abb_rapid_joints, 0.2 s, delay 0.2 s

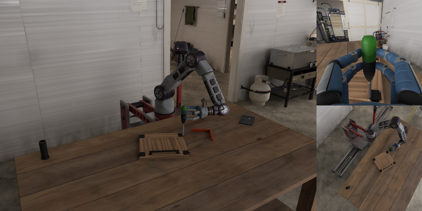R joints -13 39 108 -61 106 -120, 758 -116 180, -34 -94 -2, -94 34 2, 24, tips 18 -20 146, 18 21 146, -18 20 146, -18 -20 145. Torso joints 250. Base. Camera 2023 -1037 881, -80 46 -38, 50 87 0
MoveAbsJ [-12.9,38.8,107.9,-60.5,106.2,-119.7], vmax, fine, tool0;
g_MoveTo 24.3;
Set_thumb [18.3,-19.8,145.9];
Set_index [18.4,20.5,145.7];
Set_middle [-18.4,20.0,145.5];
Set_ring [-18.4,-20.4,145.5];
Set_torso [250.3];
Set_base [0.0,0.0,0.0];

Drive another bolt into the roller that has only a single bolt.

MoveAbsJ [-12.9,39.1,107.9,-60.4,106.1,-119.4], vmax, fine, tool0;
g_MoveTo 9.6;
Set_thumb [18.4,11.1,129.9];
Set_index [19.4,-21.4,121.7];
Set_middle [-17.4,-20.0,122.5];
Set_ring [-17.4,20.6,121.5];
Set_base [0.0,0.1,0.0];
